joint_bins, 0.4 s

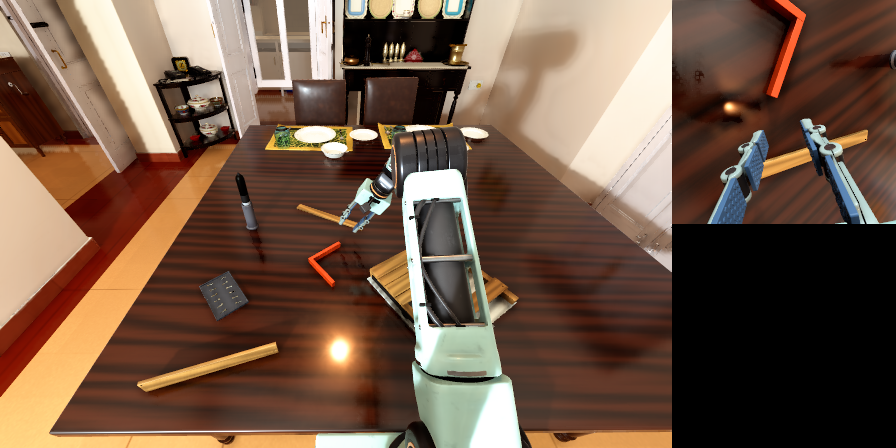R joints -2 53 -11 74 46 51 -17, 699 79 90, 22 42 -88, 19 86 46, 45. Torso joints 304. Base. Camera 4 134 689, 75 -1 -66, -1 -100 0

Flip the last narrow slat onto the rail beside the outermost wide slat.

136 137 120 120 159 139 194 83 128 128 128 128
